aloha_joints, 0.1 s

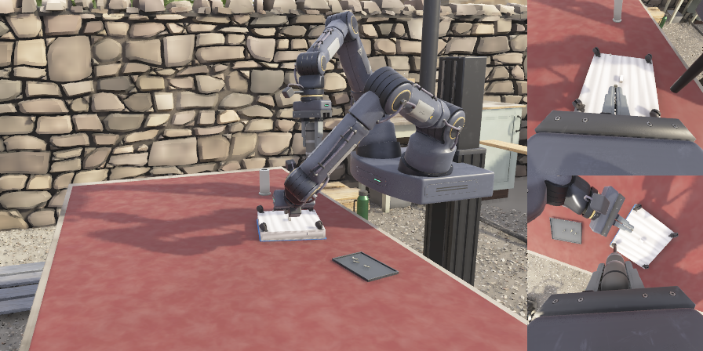R joints -46 47 -5 77 -8 64 22, 437 134 281, 3 12 -99, 41 -91 -10, 36. L joints 24 62 11 78 25 61 49, 509 128 86, -13 -82 -56, -99 17 -1, 2. Torso joints 546. Base. Camera 980 1454 531, -28 -93 -24, -96 29 -2
[0.412, 1.087, 0.189, 1.369, 0.434, 1.068, 0.847, 0.02, -0.805, 0.829, -0.085, 1.347, -0.141, 1.111, 0.388, 0.33, 0.546, 0.000, 0.000, 0.000]

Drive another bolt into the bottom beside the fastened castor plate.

[0.443, 1.076, 0.204, 1.387, 0.445, 1.105, 0.825, 0.00, -0.706, 0.723, -0.047, 1.396, -0.126, 1.078, 0.234, 0.00, 0.546, 0.000, 0.000, 0.000]
